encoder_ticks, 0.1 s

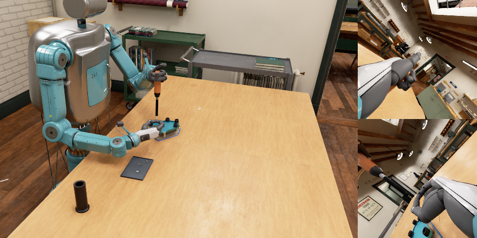R joints 7 11 -3 91 115 -49 -7, 480 -105 139, 3 98 18, 100 -4 5, 0, tips 19 42 106, 20 51 107, 7 45 63. L joints 42 2 -45 105 41 -28 82, 466 -172 363, -17 -98 13, -98 17 -6, 0, tips 66 -94 79, 22 -36 64, 5 -34 61. Torso joints 280. Base. Camera 862 -1297 783, -21 87 -45, 97 25 4
2124,2172,2019,3079,3361,1490,1967,0,19,42,106,20,51,107,7,45,63,2521,2067,1539,3246,2516,1733,2979,0,66,-94,79,22,-36,64,5,-34,61,280,0,0,2048

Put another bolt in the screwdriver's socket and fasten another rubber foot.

2124,2172,2019,3080,3361,1490,1967,0,19,47,103,20,48,105,7,45,63,2523,2067,1539,3247,2515,1729,2980,0,64,-95,79,22,-40,59,5,-39,54,280,0,0,2048
